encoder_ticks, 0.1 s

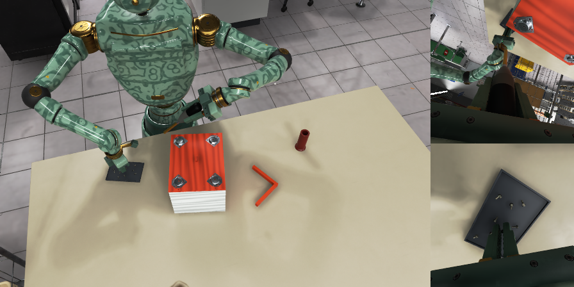R joints 95 32 -118 100 -120 72 -74, 460 -157 28, -1 0 -100, 82 58 -1, 6. L joints 76 64 -56 115 145 -66 -15, 453 144 344, 8 -88 -46, 97 18 -18, 36. Torso joints 295. Base. Camera 1205 206 1219, -58 3 -82, 7 100 -2
3127,2410,707,3184,688,2869,1205,6,2909,2779,1410,3359,3694,1295,1880,36,295,0,0,2048

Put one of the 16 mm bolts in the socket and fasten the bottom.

3110,2419,724,3183,668,2881,1335,0,2909,2780,1411,3360,3695,1295,1880,26,295,0,0,2048
